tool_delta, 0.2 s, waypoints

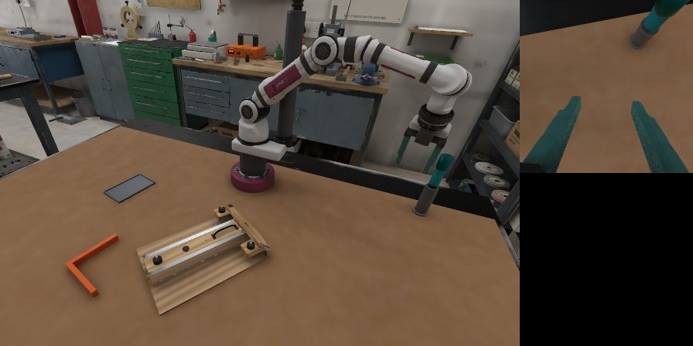R 437 366 624, 11 97 21, 79 4 -62, 60. Camera 599, 2 55 83, 100 -4 0

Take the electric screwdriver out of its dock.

R587548520480536534500
